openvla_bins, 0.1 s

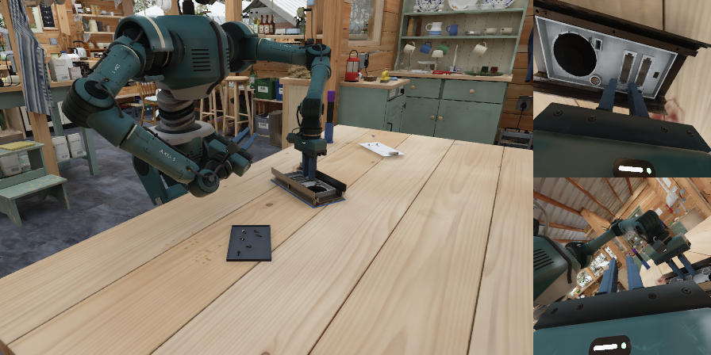R -45 -117 975, 51 -63 58, 83 55 -14, 16. L 135 -13 1134, 0 94 35, -49 -31 82, 22. Base. Camera 436, 0 -93 -36

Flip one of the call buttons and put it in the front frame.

128 128 128 128 128 128 38 128 128 128 128 128 128 14 128 128 128
